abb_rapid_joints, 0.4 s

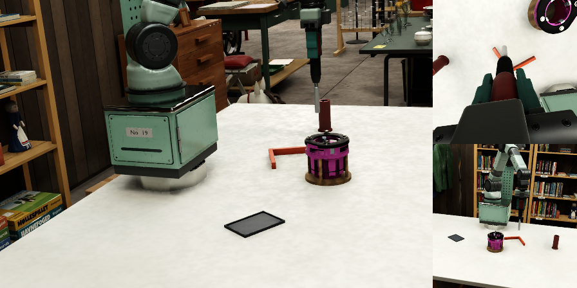R joints -44 22 -7 107 3 51 33, 352 247 306, 0 0 -100, 4 -100 0, 34. Camera 847 -1475 603, -41 86 -29, 91 40 -8
MoveAbsJ [-43.8,22.2,-7.0,107.0,3.2,50.8,33.2], vmax, fine, tool0;
g_MoveTo 34.4;

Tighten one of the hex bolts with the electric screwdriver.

MoveAbsJ [-35.4,17.7,-11.1,114.4,4.6,48.5,29.5], vmax, fine, tool0;
g_MoveTo 0.0;
